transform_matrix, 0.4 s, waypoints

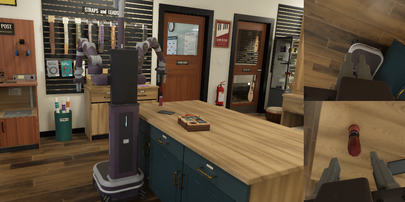R 276 -575 265, 0 0 -100, -87 -49 0, 58. L 461 259 172, 0 1 -100, 17 -99 -1, 11. Base. Camera -2008 666 554, 88 -44 -19, -44 -90 3
right matrix: 0.486 -0.874 0.001 0.276 -0.874 -0.486 0.001 -0.575 -0.001 -0.001 -1.000 0.265; gripper: 0.058
left matrix: 0.986 0.166 0.001 0.461 0.166 -0.986 0.006 0.259 0.002 -0.006 -1.000 0.172; gripper: 0.011
base: 0.000 0.000 0.000

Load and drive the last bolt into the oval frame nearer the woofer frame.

done
